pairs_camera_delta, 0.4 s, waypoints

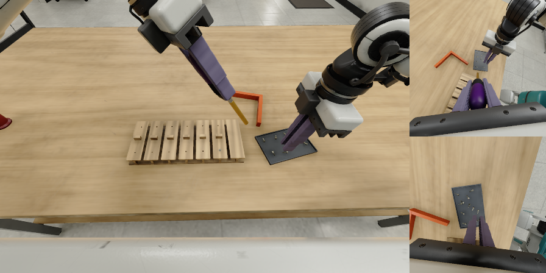R 214 19 427, -8 58 81, 0 81 -58, 9. L 32 -93 320, 55 48 68, 44 53 -73, 31. Base. Camera 412, 0 -58 -82

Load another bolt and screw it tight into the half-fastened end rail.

R: position x=+0 y=+21 z=+31 rotation rx=+0.3 ry=-1.8 rz=-3.1 grip=+1 | L: position x=+0 y=+0 z=-1 grip=-31 | base forward=+0 left=+0 turn_left=+0.0
